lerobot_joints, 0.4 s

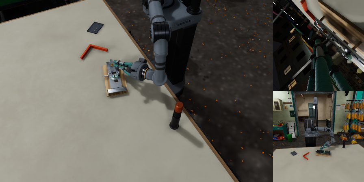R joints -38 -30 82 85 -83 104 -133, 468 192 81, 48 -85 -21, -11 18 -98, 9. Torso joints 740. Base. Camera 745 1045 1025, -25 -53 -81, -89 45 -2
{"j1.pos": -38.2, "j2.pos": -29.6, "j3.pos": 82.2, "j4.pos": 84.8, "j5.pos": -83.1, "j6.pos": 104.2, "j7.pos": -133.1, "grip.pos": 7, "t1.pos": 740.3, "forward.pos": 0.0, "left.pos": 0.0, "turn_left.pos": 0.0}

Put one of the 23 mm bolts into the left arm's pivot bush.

{"j1.pos": -39.6, "j2.pos": -28.0, "j3.pos": 85.0, "j4.pos": 81.8, "j5.pos": -85.4, "j6.pos": 107.8, "j7.pos": -134.8, "grip.pos": 0, "t1.pos": 740.3, "forward.pos": 0.0, "left.pos": 0.0, "turn_left.pos": 0.0}
